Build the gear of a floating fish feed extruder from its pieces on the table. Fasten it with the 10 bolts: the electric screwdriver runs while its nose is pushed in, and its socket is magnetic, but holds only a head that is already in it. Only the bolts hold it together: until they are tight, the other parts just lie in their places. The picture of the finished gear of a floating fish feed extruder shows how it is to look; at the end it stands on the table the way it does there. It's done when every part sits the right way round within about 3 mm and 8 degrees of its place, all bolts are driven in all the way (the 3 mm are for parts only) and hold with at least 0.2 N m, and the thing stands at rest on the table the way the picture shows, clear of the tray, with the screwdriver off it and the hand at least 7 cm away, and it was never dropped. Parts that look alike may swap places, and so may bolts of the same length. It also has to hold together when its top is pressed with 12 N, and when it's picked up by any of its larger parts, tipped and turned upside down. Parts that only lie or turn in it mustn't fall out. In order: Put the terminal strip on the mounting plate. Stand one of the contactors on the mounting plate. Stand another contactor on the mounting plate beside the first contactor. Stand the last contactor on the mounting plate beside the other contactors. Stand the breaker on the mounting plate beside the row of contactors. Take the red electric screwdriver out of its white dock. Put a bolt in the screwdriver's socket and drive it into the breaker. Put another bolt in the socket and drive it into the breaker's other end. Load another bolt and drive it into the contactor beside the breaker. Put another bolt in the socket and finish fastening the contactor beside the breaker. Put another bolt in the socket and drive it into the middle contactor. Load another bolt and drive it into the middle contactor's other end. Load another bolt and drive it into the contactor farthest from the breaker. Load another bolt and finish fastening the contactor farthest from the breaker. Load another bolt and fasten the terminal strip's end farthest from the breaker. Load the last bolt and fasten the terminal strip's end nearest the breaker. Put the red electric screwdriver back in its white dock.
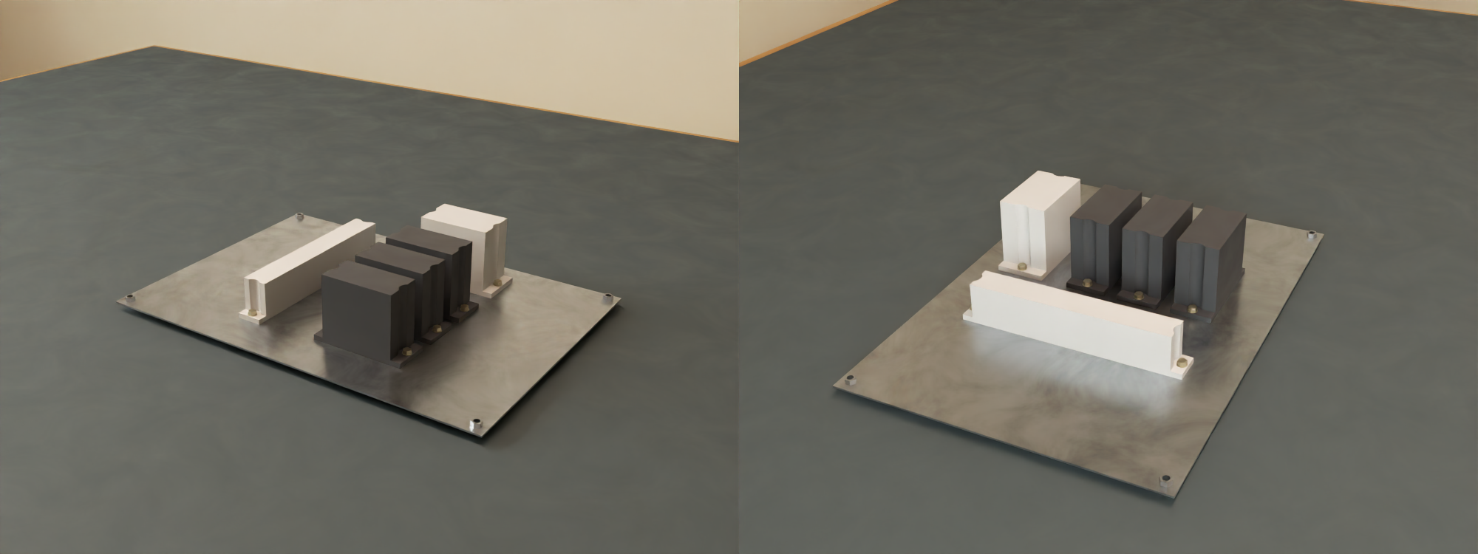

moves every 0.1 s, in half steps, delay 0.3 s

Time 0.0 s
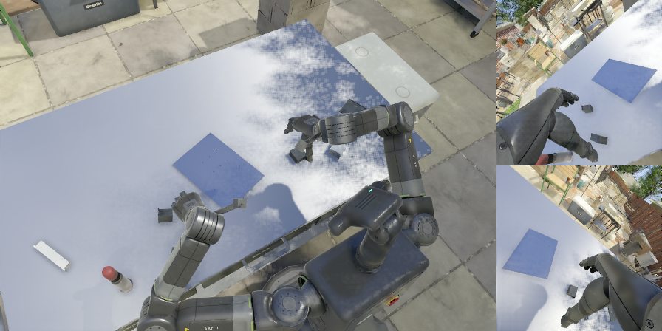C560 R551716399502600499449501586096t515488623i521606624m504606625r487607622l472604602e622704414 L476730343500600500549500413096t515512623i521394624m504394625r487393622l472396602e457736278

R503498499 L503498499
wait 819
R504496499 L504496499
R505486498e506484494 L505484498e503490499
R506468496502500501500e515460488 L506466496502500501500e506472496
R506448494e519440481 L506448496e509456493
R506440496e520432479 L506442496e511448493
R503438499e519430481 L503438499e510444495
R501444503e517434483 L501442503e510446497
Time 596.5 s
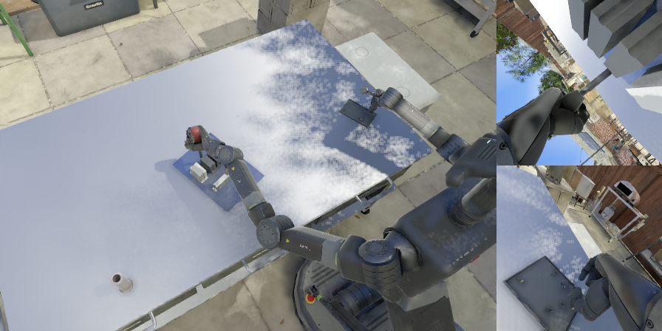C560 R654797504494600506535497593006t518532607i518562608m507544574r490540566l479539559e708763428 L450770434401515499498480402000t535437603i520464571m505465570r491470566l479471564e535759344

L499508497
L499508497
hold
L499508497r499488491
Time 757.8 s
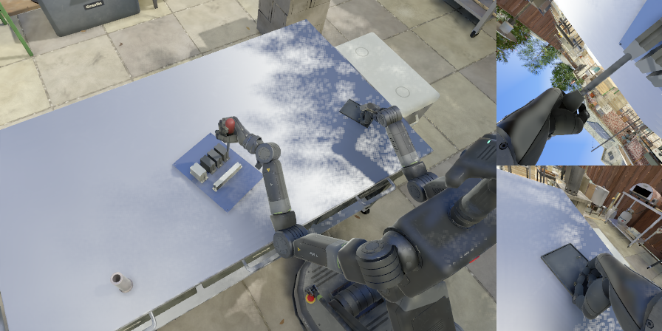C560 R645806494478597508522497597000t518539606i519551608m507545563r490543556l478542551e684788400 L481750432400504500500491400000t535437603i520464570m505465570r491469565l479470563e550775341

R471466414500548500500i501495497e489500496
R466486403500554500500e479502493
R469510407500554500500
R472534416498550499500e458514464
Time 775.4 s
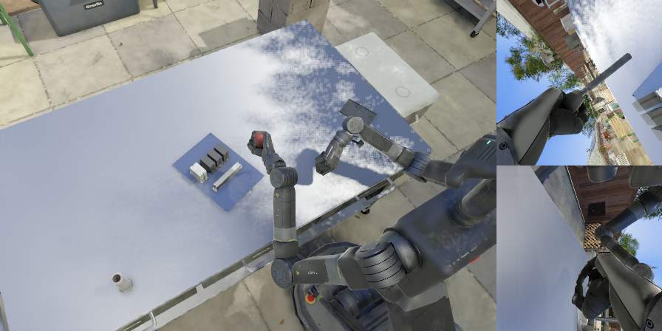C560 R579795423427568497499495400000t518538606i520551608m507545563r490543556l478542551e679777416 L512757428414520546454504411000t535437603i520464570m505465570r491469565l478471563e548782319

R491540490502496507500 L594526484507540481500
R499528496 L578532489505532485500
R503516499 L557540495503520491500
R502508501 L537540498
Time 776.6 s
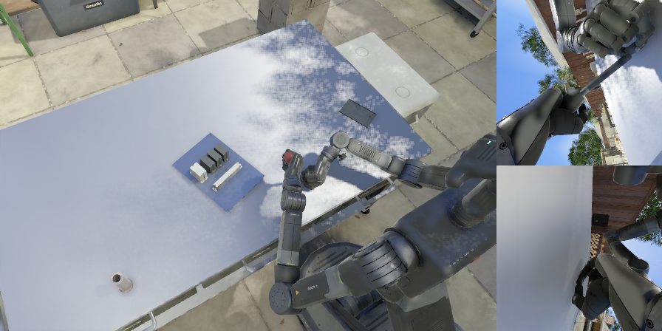C560 R569806414418557492510501401000t518538606i520550608m507545563r490543556l478542551e672780410 L545773425445529579424522439000t535437603i520464570m505465570r491469565l479470563e546780298

hold
hold
R503502499
hold
hold
Lr499489490
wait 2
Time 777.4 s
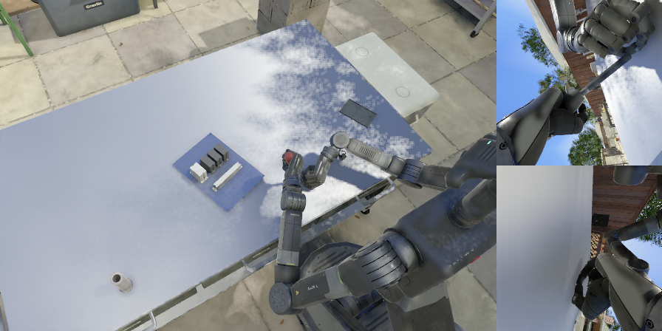C560 R569806414418557492510501401000t518538606i520550608m507545563r490543556l478542551e672780410 L545773425445529579424522439000t535437603i519464570m505465570r491469565l479470563e546780298

hold
Li500492487
hold
hold
Rt501505498
hold
hold
Li501492487
hold
hold
hold
hold
hold
hold
hold
hold
Lr498489491
hold
hold
hold
hold
hold
Lm500490487
Lr499489491
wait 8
Lm500490486r499489490
hold
hold
hold
hold
hold
L503502497
L504510495
L506512496
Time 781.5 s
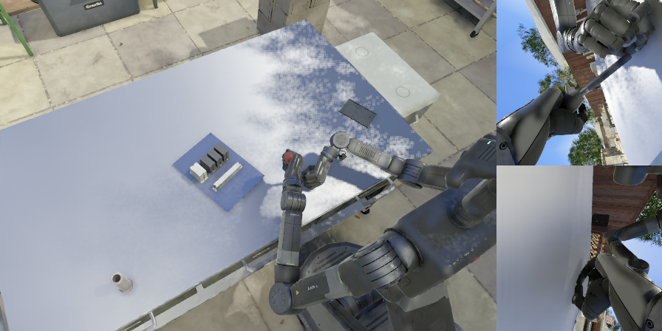C560 R569806414418557492510501401000t518538606i520551608m507545563r490543556l478542551e672780410 L545773425445529579424522439000t535437603i520464570m505465570r491469565l479470563e546780298

L507512498
L506508500
L506504500
L504500499
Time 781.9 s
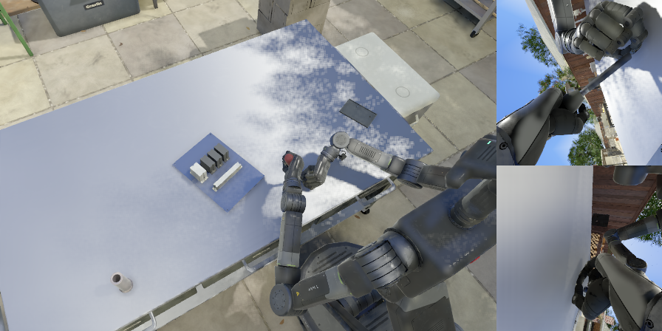C560 R569806414418557492510501401000t518538606i520551608m507545563r490543556l478542551e672780410 L545775424445529579424522439000t535437603i520464570m505465570r491469565l479470563e547780297

L504502499
L504506501
L506512502
L506512500
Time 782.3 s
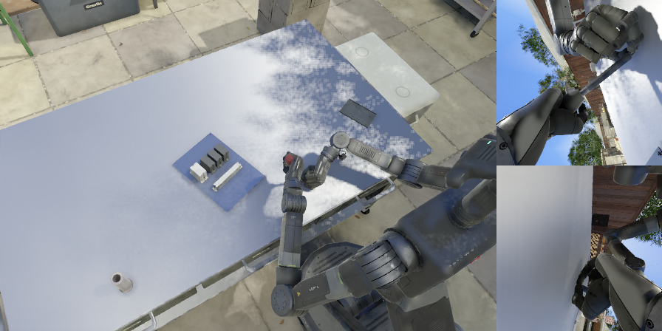C560 R569806414418557492510501401000t518538606i520551608m507545563r490543556l478542551e672780410 L546777424445529579424522439000t535437603i520464570m505465570r491469565l479470563e548781296

L507510498
L506508500i501492487
L505506504
L503506503
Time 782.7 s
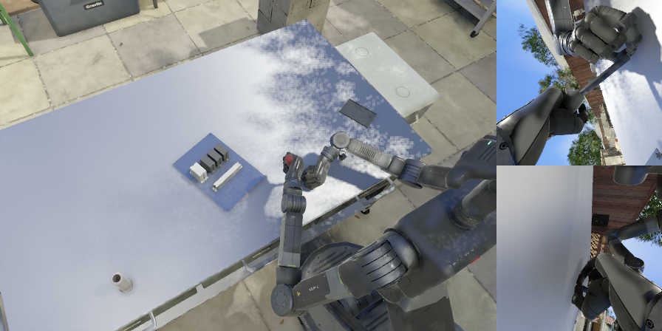C560 R569806414418557492510501401000t518538606i520551608m507545563r490543556l478542551e672780410 L546777424446529579424522439000t535437603i520464570m505465570r491469565l478470563e547781297

L505504498
L504504499
hold
L504504501499500502500
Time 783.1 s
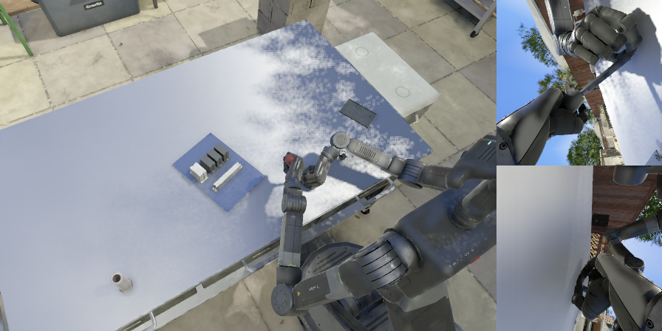C560 R569806414418557492510501401000t518538606i520551608m507545563r490543556l478542551e672780410 L546778424446530579424522439000t535437603i520464570m505465570r491469565l478470563e548781297

L505504498
L504504499
L504504501
hold
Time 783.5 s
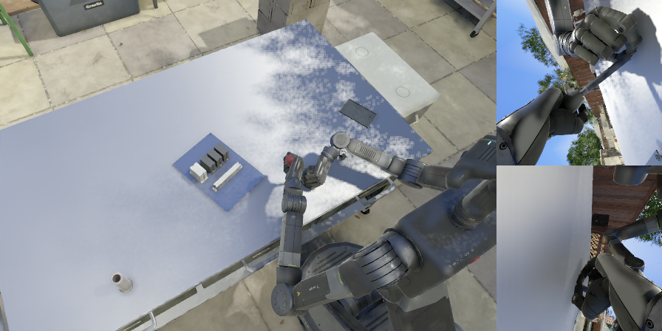C560 R570806414418557492510501401000t518538606i520551608m507545563r490543556l478542551e672780410 L546778424446530579424522439000t535437603i520464570m505465570r491469565l478470563e548781297

L503500499
L503498499
L501496496
L501492498
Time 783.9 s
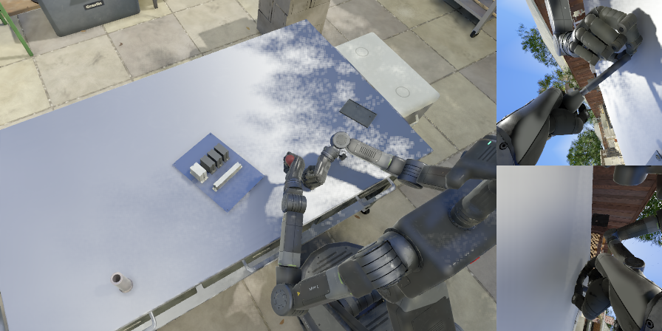C560 R570806414418557492510501401000t518538606i520551608m507545563r490543556l478542551e672780410 L546778424446530579424522439000t535437603i520464570m505465570r491469565l478470563e547781297

L499490497r498489491
L499486497
L497482497
L494480498r499489491
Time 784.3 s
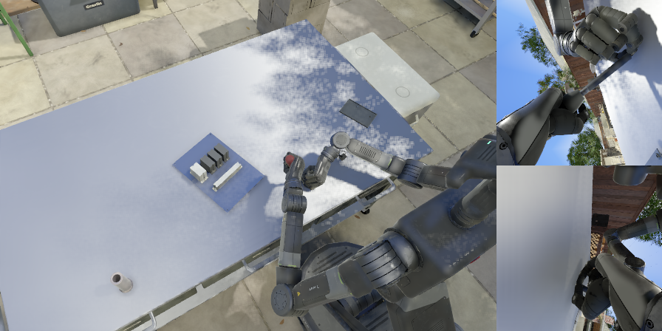C560 R569806414418557492510501401000t518538606i520551608m507545563r490543556l478542551e672780410 L546777424446529579424522439000t535437603i520464570m505465570r491469565l479470563e548781296

L494478498
Rt500503499m500500501 L492478499l500489485
R502502501 L492476499
L494482500
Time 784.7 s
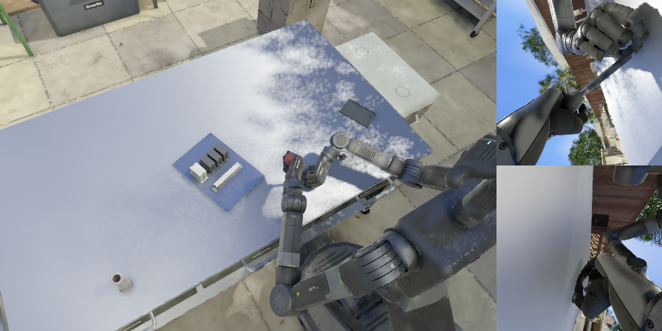C560 R569806414418557492510501401000t518539605i520550607m507545563r490543556l478542551e672780410 L545774424445529579424522439000t535437603i520464570m505465570r491469565l478470563e547780296

Rt500504498
Rm500500499 L503496499
Ll499489484
hold
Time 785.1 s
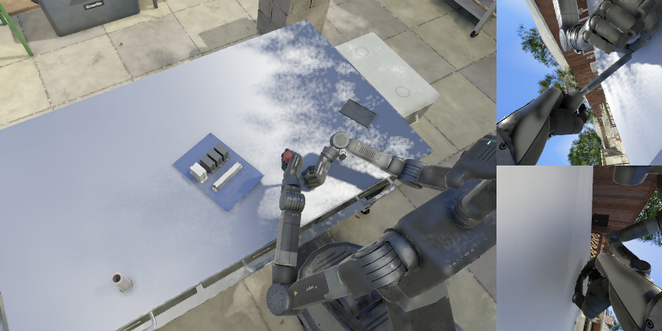C560 R569806414418557492510501401000t518540606i520550607m507545563r490543556l478542551e672780410 L543771424446529579424522439000t535437603i520464570m505465570r491469565l479470563e544778297

Lr499489490
hold
hold
hold
hold
hold
Lm500491485
hold
hold
hold
hold
hold
hold
hold
Lm500490486
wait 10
Ll500489483
hold
hold
hold
hold
hold
Li501492488l499489484
hold
Lr498489490
hold
hold
hold
hold
hold
hold
hold
hold
hold
Lr499489491
hold
hold
hold
hold
hold
hold
hold
hold
Lr499489490
hold
hold
hold
Ll500489483
hold
hold
hold
hold
hold
hold
Ll500489484
Lm500490487
hold
hold
Rt501506497i501495497m500500501 L500494500
R504500499t501512493i502489493m500500502r500499501l501499501 L492476499i500492487
R511496500t502515491i502487491 L481456500498498499500
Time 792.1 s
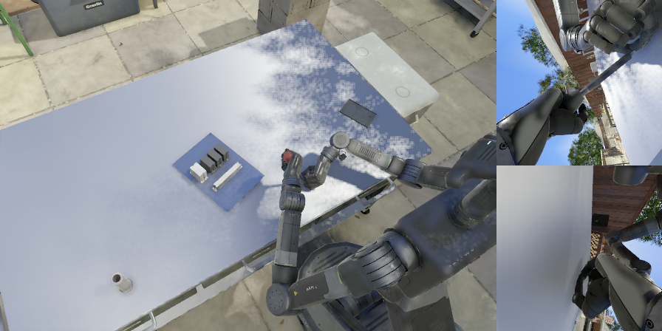C560 R569806414418557492510501401000t518540606i520550607m507545563r490543556l478542551e672780410 L543771423446529579424522439000t535437603i520464570m505465570r491469565l479470563e544778297

R526484505498502499500t501509494i501492494m500500503r500499502l501498502 L460446505495492502500l499489484e478484520
R541464510496504499500t501504498i500499498m500500506r500497503l500499503 L440450515494486506500
R549440523489516496500t500494501i498510501m500498507r500500505l500499506e544506507 L419462527490476509500m500490486
R551424537482526492500t500492501i498512501m500500503r500499504l500499505 L408474533488470511500i501492487r499489491
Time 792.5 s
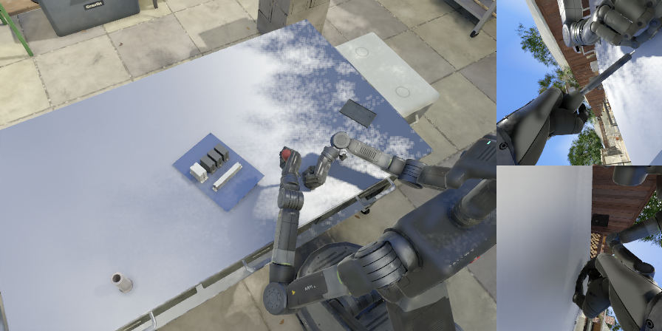C560 R570806414418557492510501401000t517541606i520549607m507545564r490542557l479541552e673780410 L540766423445529578424521438000t535437603i519464570m505465570r491469565l479470563e541776297

R554418551476536490500m500500502r500500503l500499504 L402478538488466511500
R558426558475540487500m500500502r500500502l500500502 L402478538487466512500
R563446562471546486500i500501500m500500502r500500502 L402478538487466512500
R566462565469548485500m500500502r500500502l501500501 L399480539487466512500
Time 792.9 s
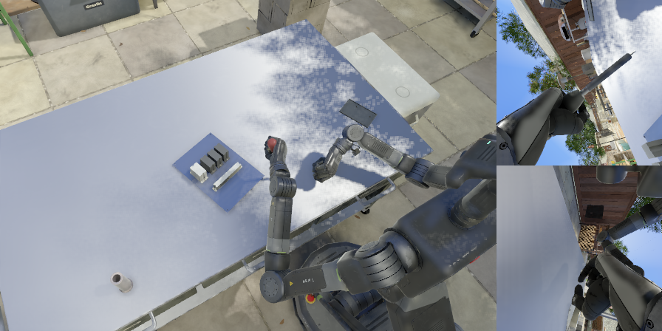C560 R580794420420560498497492400001t517535607i518559608m507544570r490540563l478539558e681781412 L523760428431530566434512426000t535437603i520464570m505465570r491469565l478470563e539775306

R566480565469548487500m500500502r500500502 L401480540489466513500
R566490565469548487500 L401480542487468512500
R566498565469548485500 L399480541487468512500
R565496567469550485500 L397480540487466512500
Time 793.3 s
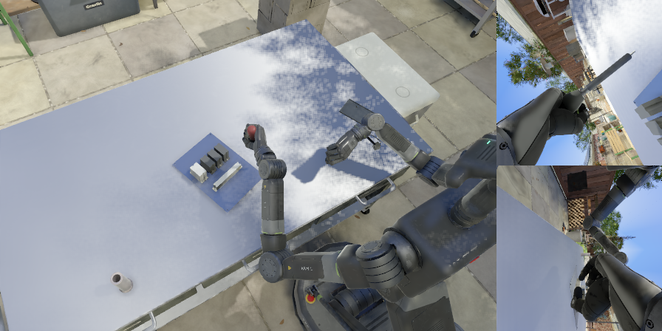C560 R592785433427568509466475409005t517533607i518562608m507543573r490540565l479539559e692780413 L502756436416528546452501412000t535437603i520464570m505465570r491469565l478470563e538772321

R562496566469548485500 L399482541487466512500
R562496566469548485500 L399482541489466513500
R562496566470548483500 L404492538489468513500
R565496567470550483500 L413506535490470511500
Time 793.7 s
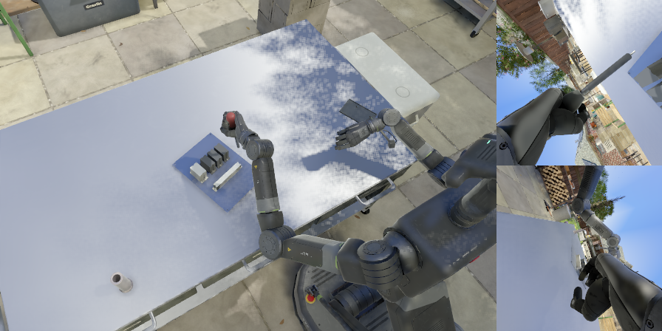C560 R605785446439578516436463433005t517533607i518562608m507543574r490540566l479539560e704780412 L481753443405523523474490404000t535437603i520464570m505465570r491469565l478470563e538766338

R565496569469550485500 L448532520493482508500r498489490
R565496569469550485500 L483554505496492505500
R563496569469548485500 L505568493
R561494568470548483500e514480513 L508562490
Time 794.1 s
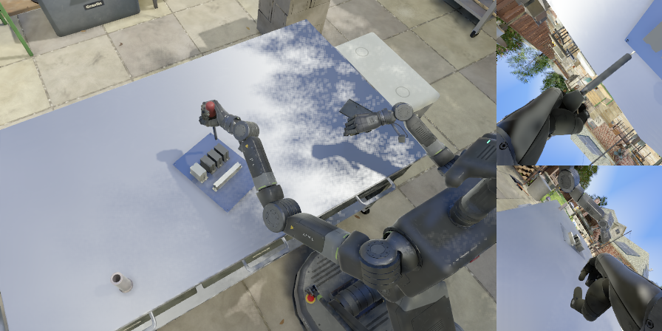C560 R618785460453587516414460467005t517533607i518562608m507543574r490540566l479539560e712777413 L463752450401516501496482402000t535437603i520464570m505465570r491469565l478470563e540753356

R563496569470548483500 L505542491
R563498569470548483500 L504516495l500489484
R563498569469548485500 L503500499501500498500r499489491
R564498571469550485500 L503498499
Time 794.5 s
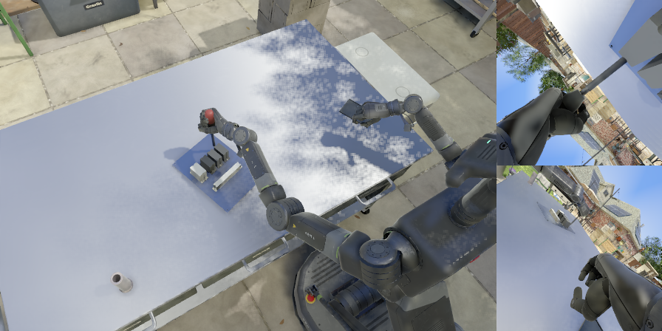C560 R632785474467594509406467505005t517533607i518562608m507543574r490540566l479539560e717773415 L463765449401514499498480402000t535437603i520464570m505465570r491469565l478470563e543755357

R564504571470550483500
R562514570470548483500t500500499
R561532568472546484500t500503499i500497499m500500499r500500499l500500499
R557548562475542487500t501506497i501495497m500500497r500500497l500500498 L501496498501500498500
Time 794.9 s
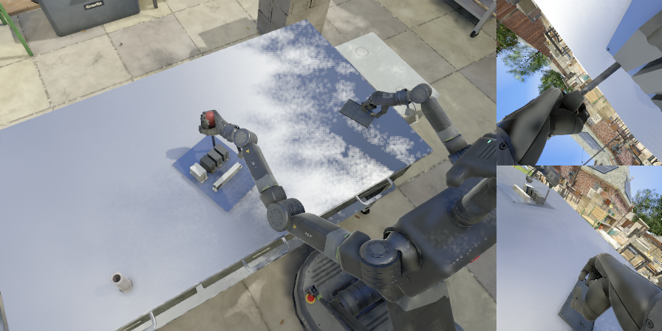C560 R645785487478598497411482542005t517533607i518562608m507543574r490540566l479539560e719768419 L463766449401514499498481402000t535437603i520464570m505465570r491469565l479470563e544756357

R547552548481534489500t501509496i501492496l500500497
R536544536486526491500t501509496i501492496m500500497r500500497l501500497
R521526520492514493500t501505498i501495498m500500497r500500497
Rt499493503i499506503m499500502r500500502l500500502
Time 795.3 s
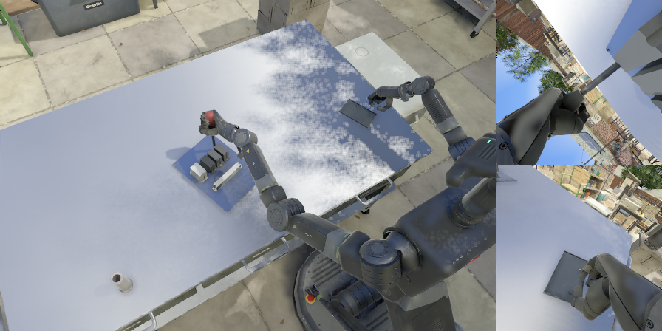C560 R657793500485597483427501569000t518537605i519558606m507543572r490540564l479539558e717763424 L463766449401515499498481402000t535437603i520464570m505465570r491469565l479470563e544756357

Ri499506504m499501503r500500504
R499496496502500501500t499494503
Rm500500502l500500502
hold
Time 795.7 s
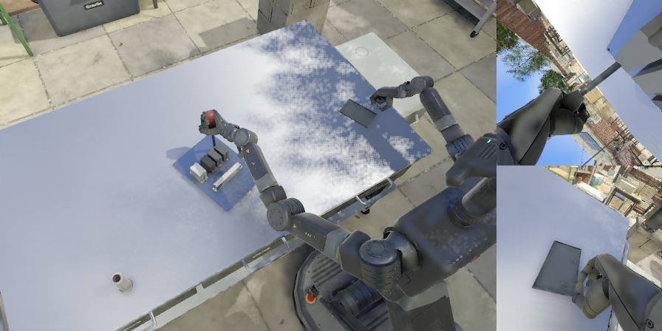C560 R661798504487597479434507575000t518538604i519556606m506543571r490540563l479539557e715762426 L463766449401515499498481402000t535437603i520464570m505465570r491469565l479470563e544756357

hold
Rm500500501
hold
hold
Li501492487
hold
hold
hold
Ll499489485
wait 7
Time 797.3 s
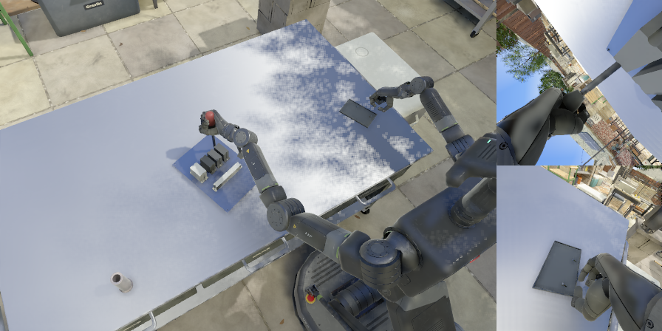C560 R661798504486597479434507575002t517534606i518560608m506543574r490540566l479539560e715762426 L463766449401515499498481402000t535437603i520464570m505465570r491469565l478470563e544756357

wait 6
Lm500491485
hold
Ll500489484
Lm500490486
hold
hold
Lm500490487
Ll499489484
Lm499489488
hold
hold
hold
Lm500489488
hold
hold
hold
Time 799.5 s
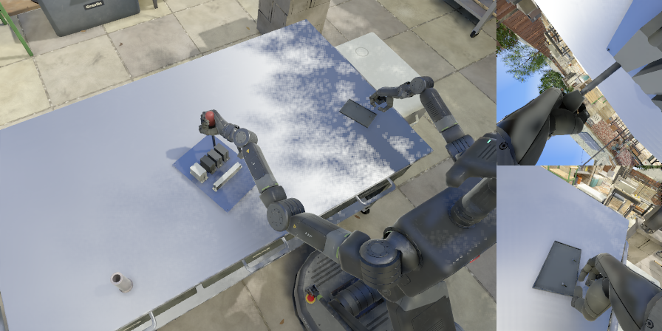C560 R661798504486597479434507575002t517534606i518560608m506543574r490540566l479539560e715762426 L463766449401515499498481402000t535437603i520464570m505465569r491469565l478470563e544756357

Lm500489489
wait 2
L502498494
L505502493
L505504491
L505504491l500489484
Lr498490490
L501502496
L501500498
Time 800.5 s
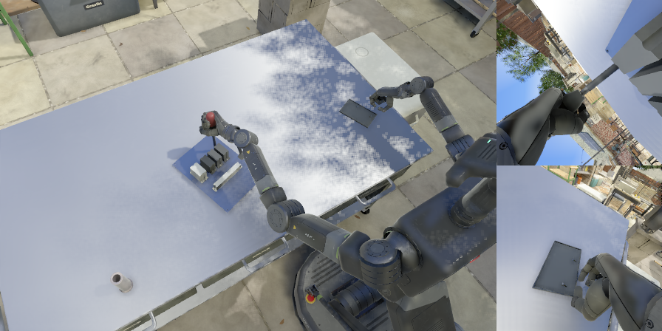C560 R661798504486597479434507575002t517534606i518560608m506543574r490540566l479539560e715762426 L464767449401515499498481402000t535437603i520464570m506465569r491469565l478470563e544757356

L501502498
hold
L498500499
L499498497r499489490
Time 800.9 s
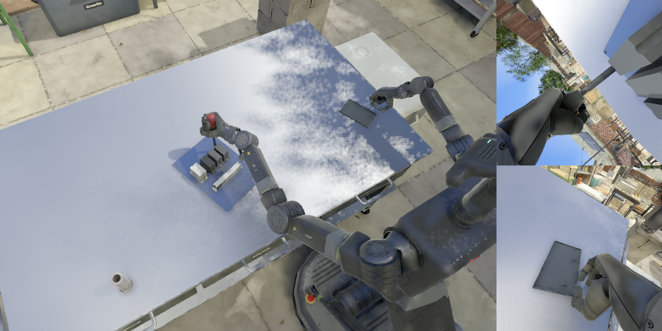C560 R661798504486597479434507575002t517534606i518560608m506543574r490540566l479539560e715762426 L464768448401515499498481402000t535437603i520464570m506465569r491469565l479470563e544758355

L499498496
L502498494
L502498494
L503498497
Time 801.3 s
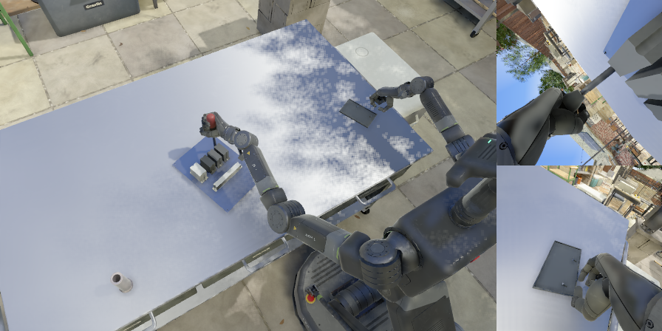C560 R661798504486597479434507575002t517534606i518560608m506543574r490540566l479539560e715762426 L464768448401515499498481402000t535437603i520464570m506465569r491469565l479470563e544757356

L502498501
L499498502
L496500501
L495500496
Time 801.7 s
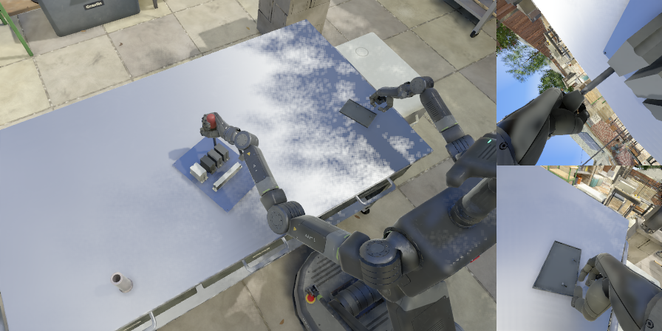C560 R661798504486597479434507575002t517534606i518560608m506543574r490540566l479539560e715762426 L464768448401515499498481402000t535437603i520464570m506465569r491469565l479470563e544758355

L496500492
L501500492
L503500492
L506500496m499489489l499489484
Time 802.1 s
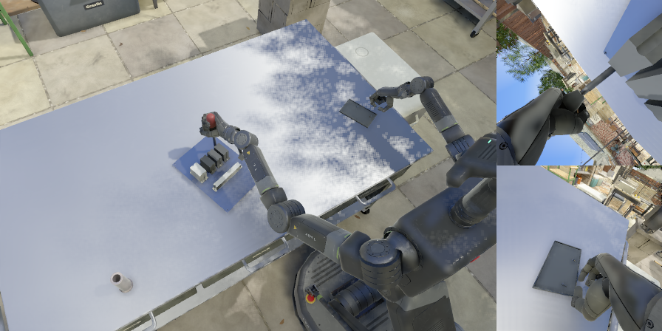C560 R661798504486597479434507575002t517534606i518560608m506543574r490540566l479539560e715762426 L464768448401515499498481402000t535437603i520464570m506465569r491469565l479470563e544757356

L504500499
L502492505
L501492504
R501498498
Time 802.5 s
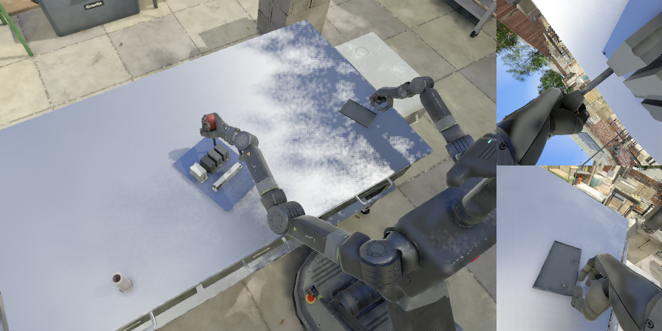C560 R661798504486597479434507575002t517534606i518560608m506543574r490540566l479539560e715762426 L464769447401515499498481402000t535437603i520464570m505465569r491469565l478470563e544758355

L501496498m500489489
L501496496
Lr499489490
hold
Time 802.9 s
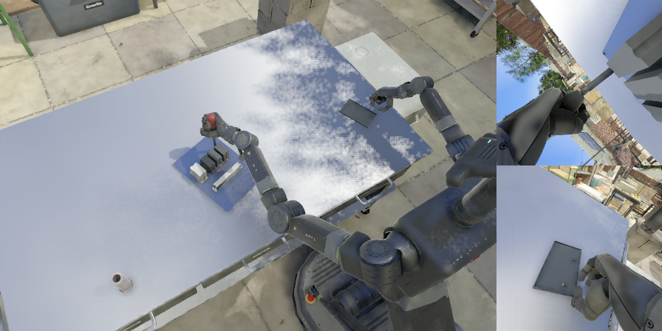C560 R661798504486597479434507575002t517534606i518560608m506543574r490540566l479539560e715762426 L464769448401514499498480402000t535437603i520464570m505465569r491469565l478470563e544758356

Li501493487
hold
hold
hold
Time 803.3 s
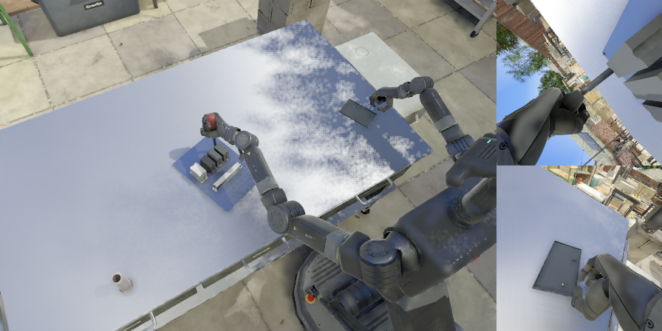C560 R661798504486597479434507575002t517534606i518560608m506543574r490540566l479539560e715762426 L464769448401515499498480402000t535437603i520464570m505465569r491469565l478470563e544758356

L501500498
L501506498
L499508497
L499510497l500489483
